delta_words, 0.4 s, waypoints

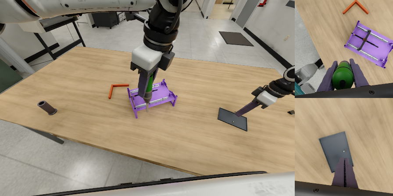R 491 470 290, -16 99 0, -80 -14 -59, 2. L -8 258 259, -18 98 10, 53 1 85, 36. Base. Head -5 50. Camera 544, 0 76 65, 100 0 0

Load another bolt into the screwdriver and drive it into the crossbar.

R left 129 up 27 near 10 tipaway 4 ccw 16 tipleft 21 close 2 L up 1 close 36 B500500500
